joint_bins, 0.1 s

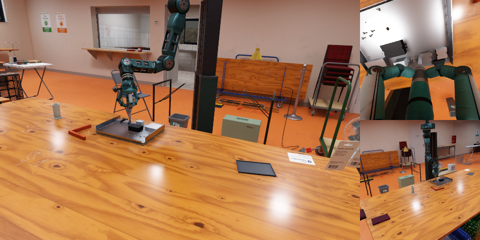R joints -28 8 88 39 -88 103, 361 226 117, -2 0 -100, 27 -96 0, 24, tips 0 -21 134, 18 10 134, -17 10 133. Torso joints 816. Base. Camera 231 1474 494, -12 -93 -34, -99 11 5

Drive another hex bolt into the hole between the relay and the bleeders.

128 128 130 128 127 129 15 128 128 128 128 128 128 128 128 128 128 128 128 128
